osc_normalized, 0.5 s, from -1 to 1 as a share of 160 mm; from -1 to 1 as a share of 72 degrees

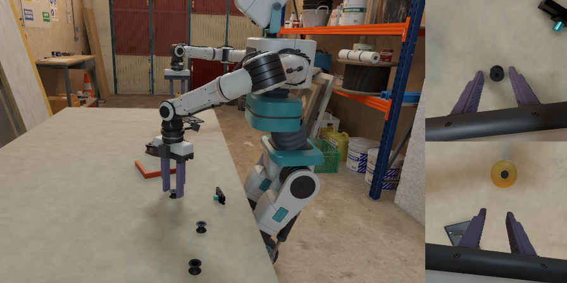R 440 -402 148, 0 0 -100, 99 10 0, 40. L 426 352 23, 0 0 -100, -72 69 0, 50. Base. Camera 381 1245 491, -8 -94 -32, -100 7 4

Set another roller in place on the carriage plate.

[0.000, 0.000, 0.000, 0.000, 0.000, 0.000, 0.37, 0.001, 0.000, -0.047, 0.007, -0.003, 0.000, 0.21, 0.000, 0.000, 0.000]
